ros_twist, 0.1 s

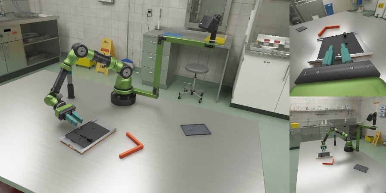R 427 -43 59, 21 94 -25, 98 -22 -1, 24. Camera 1200 601 703, -84 -31 -44, -38 92 7

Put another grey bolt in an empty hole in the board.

twist: {linear: {x: -0.017, y: 0.024, z: 0.051}, angular: {x: -0.12, y: 0.02, z: 0.09}}
gripper: {position: 0.024}
